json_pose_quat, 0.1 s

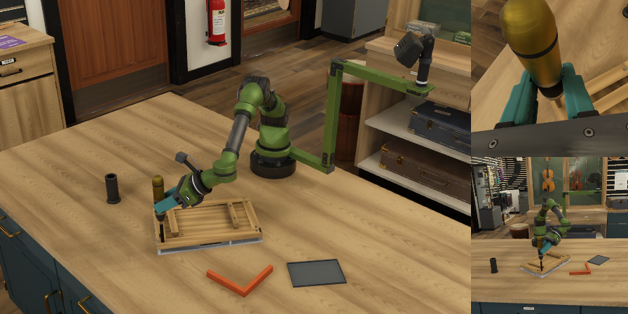R 581 100 170, 48 -66 -57, -81 -59 0, 31. Camera 1329 1145 1051, -61 -61 -50, -71 70 0
{"arm": {"position": [0.581, 0.100, 0.170], "rotation": [0.210, 0.791, -0.401, 0.413], "gripper": 0.031}}

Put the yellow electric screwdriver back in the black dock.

{"arm": {"position": [0.580, 0.101, 0.175], "rotation": [0.213, 0.787, -0.408, 0.411], "gripper": 0.000}}
